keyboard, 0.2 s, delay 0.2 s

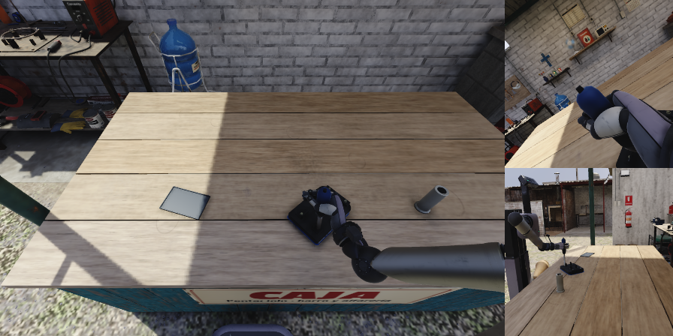R 138 474 310, -86 9 50, 50 -1 87, 0, tips 12 40 101, 17 37 103, 4 39 102, -9 40 99. Base. Head 0 50. Camera 663, 0 76 64, 100 0 0

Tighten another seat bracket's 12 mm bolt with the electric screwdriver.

> d4 r2 j1
